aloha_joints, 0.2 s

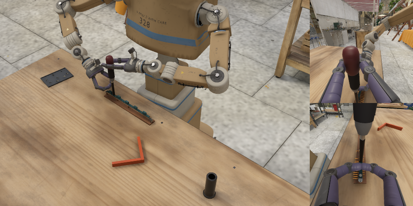R joints 63 54 -95 108 -18 12 142, 361 -104 57, 13 86 -50, 99 -14 1, 0, tips 0 -6 129, 0 5 130. L joints 61 31 -84 115 -7 -4 152, 345 -90 218, 13 -98 -11, -99 -14 1, 16, tips 0 -6 151, 0 -38 157. Torso joints 443. Base. Camera 1352 844 1178, -61 -42 -67, -56 83 -1
[1.057, 0.539, -1.472, 2.009, -0.116, -0.071, 2.651, 0.13, 0.000, -0.006, 0.151, 0.000, -0.038, 0.157, 1.103, 0.948, -1.655, 1.889, -0.322, 0.215, 2.472, 0.00, 0.000, -0.006, 0.129, 0.000, 0.005, 0.130, 0.443, 0.000, 0.000, 0.000]

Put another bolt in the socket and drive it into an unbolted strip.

[1.035, 0.554, -1.470, 2.004, -0.094, -0.039, 2.636, 0.00, 0.003, -0.057, 0.111, -0.003, 0.027, 0.139, 1.103, 0.948, -1.654, 1.889, -0.322, 0.215, 2.472, 0.00, 0.000, -0.005, 0.128, 0.000, 0.001, 0.127, 0.443, 0.000, 0.000, 0.000]
